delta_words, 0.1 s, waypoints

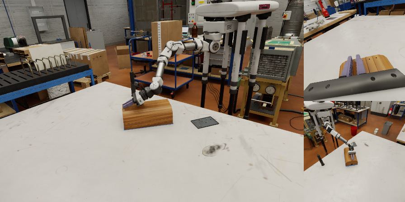R -198 526 1071, -90 42 -14, -16 -1 99, 12. Base. Camera 661, -2 42 90, 100 5 0

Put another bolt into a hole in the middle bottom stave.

R right 16 up 24 tipaway 5 ccw 3 tipright 1 close 1 B501500500
